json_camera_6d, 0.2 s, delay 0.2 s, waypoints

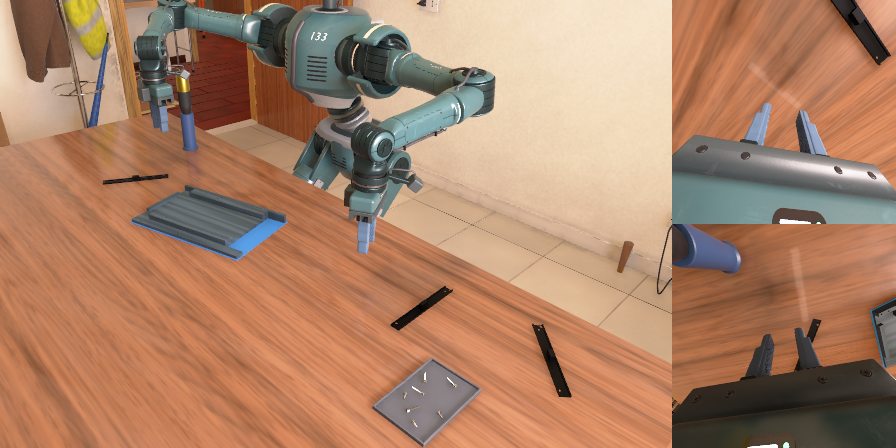R -486 -274 1514, -2 87 50, 68 38 -63, 30. L 60 34 1084, -2 87 50, -31 47 -83, 36. Base. Camera 647, 2 -87 -50
{"right": {"position": [-0.486, -0.274, 1.514], "rotation": [0.735, -0.323, 0.597, 0.678, 0.377, -0.631], "gripper": 0.030}, "left": {"position": [0.060, 0.034, 1.084], "rotation": [0.951, 0.174, -0.257, -0.309, 0.466, -0.829], "gripper": 0.036}, "base": [0.000, 0.000, 0.000]}

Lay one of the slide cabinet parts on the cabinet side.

{"right": {"position": [-0.486, -0.274, 1.515], "rotation": [0.734, -0.322, 0.597, 0.678, 0.377, -0.631], "gripper": 0.030}, "left": {"position": [0.137, 0.072, 1.035], "rotation": [0.922, -0.177, 0.344, 0.386, 0.466, -0.796], "gripper": 0.036}, "base": [0.000, 0.000, 0.001]}
